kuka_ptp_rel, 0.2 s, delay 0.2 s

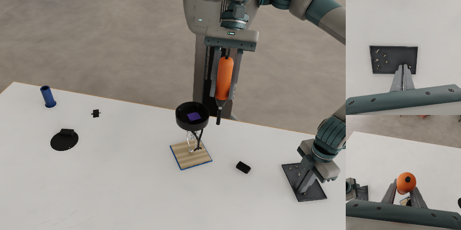R joints 112 6 -95 98 -104 86 -86, 649 90 1129, 57 0 -82, 0 -100 0, 36. L joints 73 54 -90 90 -98 72 157, 628 386 776, 3 -7 -100, 86 51 -1, 4. Torso joints 687. Base. Camera 1274 125 1626, -71 -19 -68, -26 97 -1

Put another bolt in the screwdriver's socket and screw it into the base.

R: GRIP(26.5)
L: PTP_REL {A1 0.19, A2 0.10, A3 0.07, A4 0.21, A5 0.08, A6 0.24, A7 0.08}
L: GRIP(0.0)
